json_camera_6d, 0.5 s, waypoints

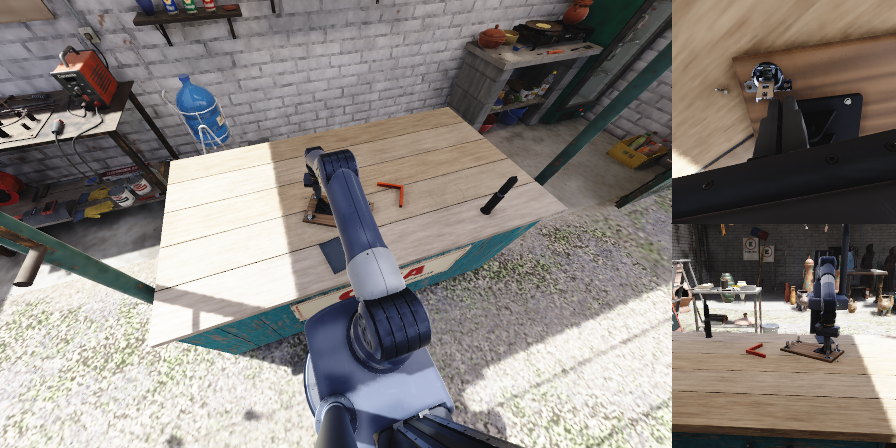R -82 -135 1053, 0 57 82, 100 4 -3, 2. Base. Camera 1604, 0 -57 -82
{"arm": {"position": [-0.082, -0.135, 1.053], "rotation": [0.048, -0.821, 0.568, 0.999, 0.039, -0.028], "gripper": 0.002}, "base": [0.000, 0.000, 0.000]}

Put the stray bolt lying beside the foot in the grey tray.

{"arm": {"position": [-0.082, -0.147, 1.001], "rotation": [0.048, -0.822, 0.568, 0.999, 0.038, -0.030], "gripper": 0.003}, "base": [0.000, 0.000, 0.000]}
